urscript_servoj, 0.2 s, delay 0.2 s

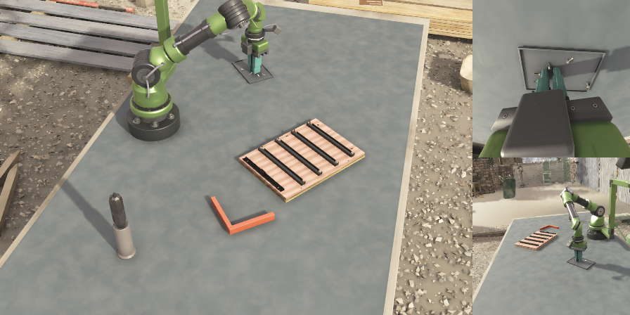R joints -18 56 60 99 -75 70 -158, 231 377 18, -1 -1 -100, -83 56 0, 11. Camera 716 -1380 1203, -23 71 -66, 96 29 -2
servoj([-0.3063, 0.9748, 1.0413, 1.7286, -1.3056, 1.2277, -2.7566])
rq_move(225)

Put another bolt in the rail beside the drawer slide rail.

servoj([-0.3006, 0.9891, 1.0513, 1.7306, -1.3280, 1.2315, -2.7462])
